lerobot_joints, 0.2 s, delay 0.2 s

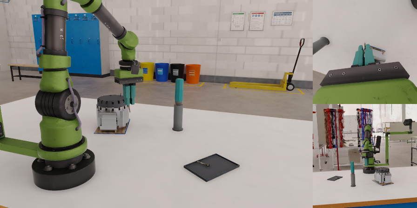R joints 1 0 -13 125 -17 64 -82, 291 -70 156, 2 1 -100, -77 64 -1, 8. Camera -504 -452 383, 91 31 -26, 33 -94 1
{"j1.pos": 1.2, "j2.pos": -0.4, "j3.pos": -12.9, "j4.pos": 124.9, "j5.pos": -16.7, "j6.pos": 64.3, "j7.pos": -81.8, "grip.pos": 9}

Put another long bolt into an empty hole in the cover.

{"j1.pos": -1.7, "j2.pos": -4.2, "j3.pos": -10.6, "j4.pos": 124.1, "j5.pos": 1.8, "j6.pos": 60.9, "j7.pos": -84.9, "grip.pos": 0}
